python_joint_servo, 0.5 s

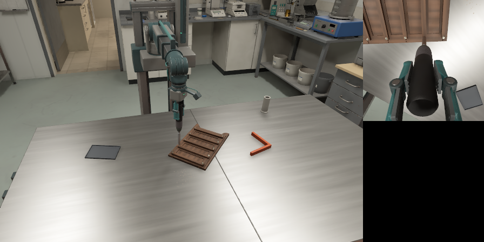R joints 3 91 102 102 0 -91 -49, 713 -30 202, 0 1 -100, 73 -68 0, 31. Torso joints 689. Base. Camera 1616 -243 773, -81 20 -55, 24 97 0
arm.servo_j([0.047, 1.587, 0.102, 0.102, 0.003, -1.584, -0.863])
arm.gripper.move(0.031)
torso.move(0.689)
base.move(0.000, 0.000, 0.000)

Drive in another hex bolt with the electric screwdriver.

arm.servo_j([0.046, 1.578, 0.102, 0.102, 0.001, -1.578, -0.862])
arm.gripper.move(0.000)
